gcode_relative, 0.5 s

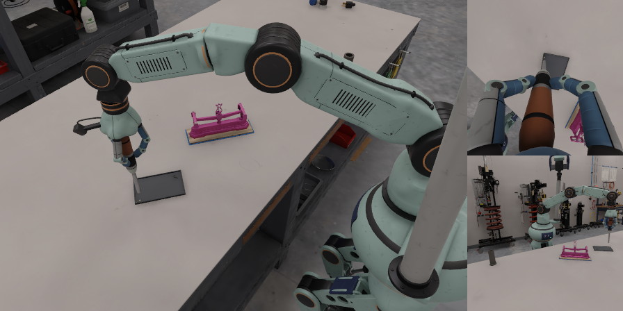R 576 332 186, -2 5 -100, 53 -85 -5, 22, tips 0 -25 144, 15 7 142, -14 7 142. Base. Camera -14 659 836, 42 -54 -73, -79 -61 -1

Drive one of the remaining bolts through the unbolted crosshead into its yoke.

G91 G1 X10.4 Y-59.4 Z19.5 A23.8 B9.2 C-4.5 S7.2
M100 (thumb) 0.0 -1.0 1.0
